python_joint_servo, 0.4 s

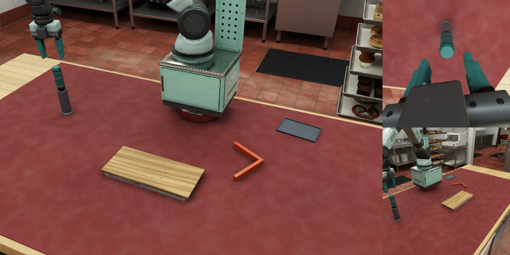R joints 63 36 -3 92 2 52 -87, 225 -500 258, 0 1 -100, 35 -94 -1, 56. Camera 1157 458 811, -74 -32 -59, -39 92 -1
arm.servo_j([1.091, 0.633, -0.050, 1.606, 0.038, 0.907, -1.512])
arm.gripper.move(0.056)

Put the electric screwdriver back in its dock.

finish()
